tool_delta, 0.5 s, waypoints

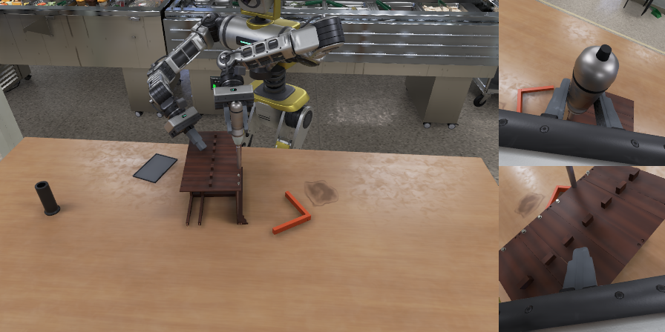R -163 717 1039, 60 66 -45, -60 -1 -80, 0. L -41 587 936, 12 56 -82, -99 0 -14, 34. Base. Camera 888, -1 61 79, 100 1 0

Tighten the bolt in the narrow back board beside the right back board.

R495500504500498500501 L510500495500499500490
